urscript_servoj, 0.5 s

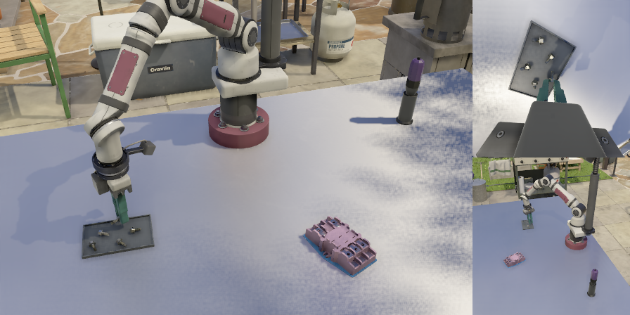R joints 47 51 85 -22 57 15, 292 -345 34, -12 -1 -99, -94 -31 12, 10. Camera 1089 -298 744, -78 21 -59, 27 96 -1
servoj([0.8161, 0.8934, 1.4750, -0.3890, 0.9942, 0.2567])
rq_move(223)

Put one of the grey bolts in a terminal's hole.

servoj([0.7872, 0.8615, 1.4324, -0.2665, 1.2175, 0.1708])
rq_move(235)
